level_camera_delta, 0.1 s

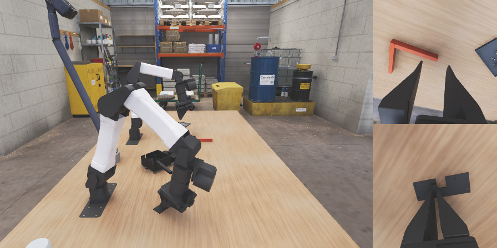R -77 481 660, -19 97 17, 66 -1 75, 7. L -43 376 1359, 21 98 2, -16 1 99, 40. Camera 498, 0 30 96, 100 1 0

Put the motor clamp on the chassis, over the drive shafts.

R501496501500503501493 L500500500
